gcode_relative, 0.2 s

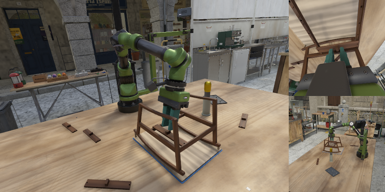R 510 -56 141, 3 -24 -97, 99 11 0, 22. Camera 871 -317 416, -84 41 -35, 47 88 -9

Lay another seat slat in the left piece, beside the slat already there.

G91 G1 X-16.3 Y5.2 Z24.8 A0.4 B-0.8 C-3.3 S21.8
